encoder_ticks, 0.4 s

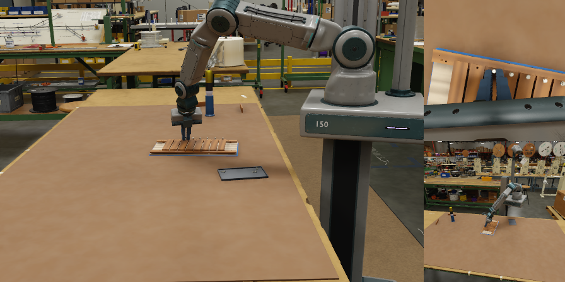R joints 83 71 -32 84 31 19 32, -154 -596 35, -35 -18 -92, -47 88 1, 6. Torso joints 611. Base. Camera 1535 27 547, -92 -28 -28, -29 96 -2
2994,2859,1687,3002,2405,2259,2407,6,611,0,0,2048

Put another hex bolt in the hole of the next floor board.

2996,2859,1689,3000,2404,2263,2406,21,611,0,0,2048
